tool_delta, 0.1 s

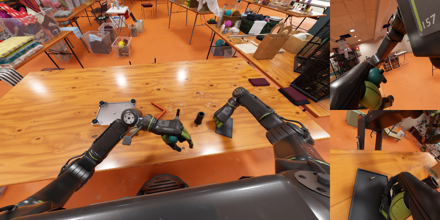R 343 614 358, -4 100 -3, -76 -5 -65, 0, tips 18 41 104, 20 54 106, 6 44 65, -10 42 58, -22 41 53. L 71 405 143, 58 72 -40, -79 61 -4, 20, tips 15 -23 124, 15 -71 125, 7 -44 74, -10 -37 71, -21 -33 68. Base. Head -8 52. Camera 611, 0 79 62, 100 0 0

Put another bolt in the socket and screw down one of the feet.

R502497500501500499500t501504499i500494498m500500500r500501499l501500499 L500500500499499500499t500500500i500500500m500500498r500495489l500492484
